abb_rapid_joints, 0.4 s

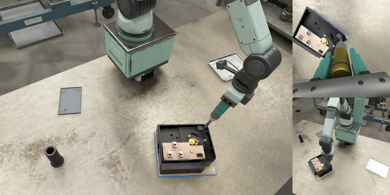R joints -5 38 1 96 -5 53 -6, 490 10 230, -9 -6 -99, -26 96 -4, 42. Camera 662 -489 829, -46 40 -80, 57 82 8
MoveAbsJ [-5.0,37.7,1.4,95.6,-4.8,52.9,-5.8], vmax, fine, tool0;
g_MoveTo 42.2;

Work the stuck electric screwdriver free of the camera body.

MoveAbsJ [-1.7,37.9,5.5,96.5,-7.6,51.2,-19.3], vmax, fine, tool0;
